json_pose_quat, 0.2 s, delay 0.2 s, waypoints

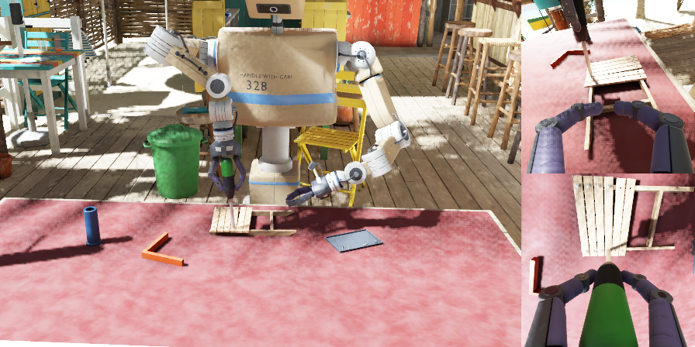R 386 -129 159, 11 9 -99, -1 100 9, 28, tips 0 -22 145, 0 23 146. L 338 45 90, 5 -90 -43, -99 1 -13, 12, tips 0 15 130, 0 -14 131. Base. Camera 1936 50 828, -93 -5 -37, -6 100 0
{"right": {"position": [0.386, -0.129, 0.159], "rotation": [0.055, -0.003, 0.997, 0.046], "gripper": 0.028, "thumb": [0.000, -0.022, 0.145], "index": [0.000, 0.023, 0.146]}, "left": {"position": [0.338, 0.045, 0.090], "rotation": [0.339, 0.570, -0.624, 0.413], "gripper": 0.012, "thumb": [0.000, 0.015, 0.130], "index": [0.000, -0.014, 0.131]}, "base": [0.000, 0.000, 0.000]}

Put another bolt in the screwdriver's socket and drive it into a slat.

{"right": {"position": [0.362, -0.155, 0.151], "rotation": [0.148, -0.002, 0.977, 0.151], "gripper": 0.014, "thumb": [0.000, 0.005, 0.133], "index": [0.000, -0.016, 0.126]}, "left": {"position": [0.373, 0.128, 0.102], "rotation": [0.140, 0.393, -0.844, 0.338], "gripper": 0.013, "index": [0.000, -0.014, 0.130]}, "base": [0.000, 0.001, 0.000]}
